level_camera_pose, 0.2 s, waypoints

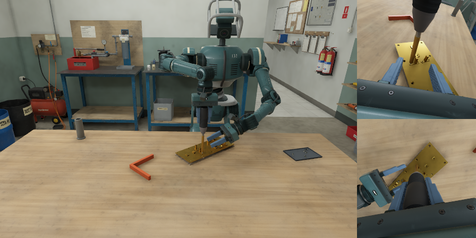R 115 395 996, 0 100 -1, -100 0 -6, 37. L 159 514 1014, -89 44 -13, -14 0 99, 56. Base. Camera 1347, 0 37 93, 100 0 0
R529599499500600499400500494037 L540628503411544487486500599056 B500500500

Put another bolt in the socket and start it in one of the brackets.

R529597499501600499400500494027
